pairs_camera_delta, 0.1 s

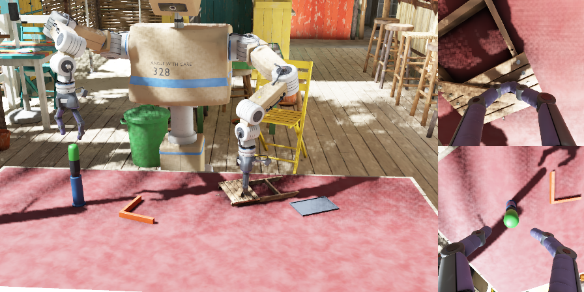R -502 -42 1593, -1 93 37, 84 21 -51, 64, tips 0 -41 146, 0 40 146. L 98 164 1712, -1 93 37, -10 37 -92, 0, tips 0 4 144, 0 -4 144. Base. Camera 828, 0 -93 -37

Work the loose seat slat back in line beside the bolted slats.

R: position x=+0 y=+0 z=+0 rotation rx=+0.0 ry=+0.0 rz=-0.1 grip=+1 thumb thumb_x=+0 thumb_y=+0 thumb_z=+0 index index_x=+0 index_y=+1 index_z=+0 | L: position x=+1 y=-8 z=-4 rotation rx=+0.0 ry=+0.0 rz=-0.1 thumb thumb_x=+0 thumb_y=-8 thumb_z=-5 index index_x=+0 index_y=+14 index_z=-8 | base forward=+0 left=+0 turn_left=+0.0
